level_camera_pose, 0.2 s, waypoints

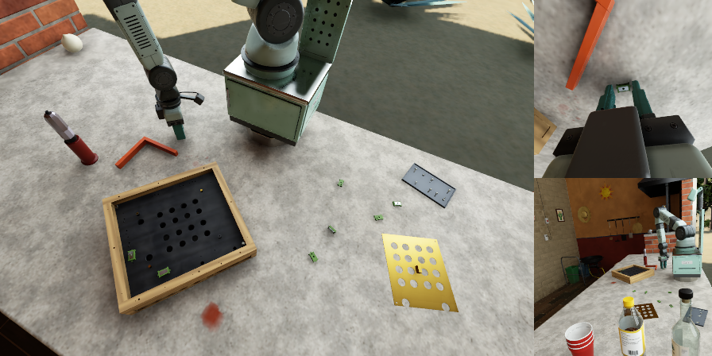R -259 625 582, 0 100 -1, -33 1 94, 33. Camera 644, 5 84 54, 100 -6 0
R435656395500600499467501594033

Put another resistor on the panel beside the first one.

R435658395
